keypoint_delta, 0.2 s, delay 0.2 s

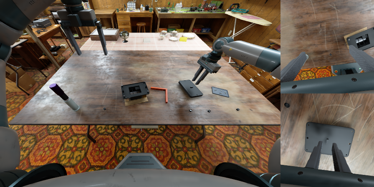R 411 474 513, -13 99 -4, -27 0 96, 29. L -251 237 479, 0 100 0, 100 0 0, 128. Base. Head 0 50. Camera 1330, 0 77 64, 100 0 0

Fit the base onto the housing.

R499547500499500507502499497 L500500500 B500500500 E500500
